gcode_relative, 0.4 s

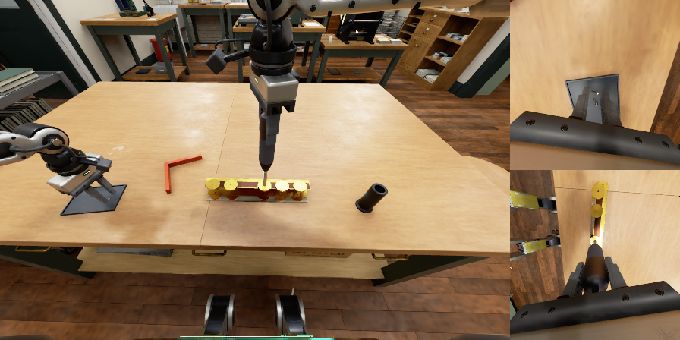R 417 -27 246, 0 0 -100, 97 26 0, 37. L 410 451 26, 0 0 -100, -96 26 0, 22. Base. Head 0 48. Camera 118 0 459, 67 0 -74, 0 -100 0

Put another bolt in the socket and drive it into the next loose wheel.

T1 G91 G1 X0.0 Y0.0 Z0.0 A0.0 B0.0 C0.0 S26.8
T2 G91 G1 X0.3 Y0.2 Z-9.3 A0.0 B0.0 C0.5 S21.7
